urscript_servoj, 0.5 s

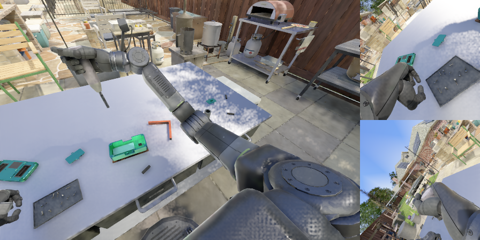R joints 63 10 -24 75 100 -55 44, 575 43 443, -38 92 10, 92 38 2, 0, tips 36 63 104, 20 35 75, 5 34 75, -9 29 72, -20 27 70. L joints 18 65 -26 117 41 -63 40, 443 342 60, 0 1 -100, -100 1 0, 1, tips 18 -35 106, 18 -58 108, 7 -44 74, -10 -40 66, -21 -39 59. Torso joints 270. Base. Head -32 43. Camera 92 -42 600, 57 -39 -72, -53 -84 3
servoj([1.1004, 0.1780, -0.4171, 1.3084, 1.7536, -0.9678, 0.7640]) # right
rq_move(255) # right
set_thumb([0.036, 0.063, 0.104]) # right
set_index([0.020, 0.035, 0.075]) # right
set_middle([0.005, 0.034, 0.075]) # right
set_ring([-0.009, 0.029, 0.072]) # right
set_little([-0.020, 0.027, 0.070]) # right
servoj([0.3153, 1.1414, -0.4568, 2.0473, 0.7243, -1.0961, 0.7026]) # left
rq_move(253) # left
set_thumb([0.018, -0.035, 0.106]) # left
set_index([0.018, -0.058, 0.108]) # left
set_middle([0.007, -0.044, 0.074]) # left
set_ring([-0.010, -0.040, 0.066]) # left
set_little([-0.021, -0.039, 0.059]) # left
set_torso([0.270])
set_base([0.000, 0.000, 0.0000])
set_head([-0.5651, 0.7551])

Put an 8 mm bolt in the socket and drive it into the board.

servoj([1.1081, 0.1767, -0.4261, 1.3088, 1.7455, -0.9670, 0.7707]) # right
set_thumb([0.034, 0.075, 0.094]) # right
set_index([0.019, 0.042, 0.052]) # right
set_middle([0.005, 0.043, 0.051]) # right
set_ring([-0.010, 0.040, 0.046]) # right
set_little([-0.022, 0.040, 0.044]) # right
servoj([0.3088, 1.1472, -0.4536, 2.0436, 0.7287, -1.0865, 0.7004]) # left
set_thumb([0.017, -0.036, 0.106]) # left
set_middle([0.007, -0.044, 0.075]) # left
set_base([0.000, 0.000, -0.0002])
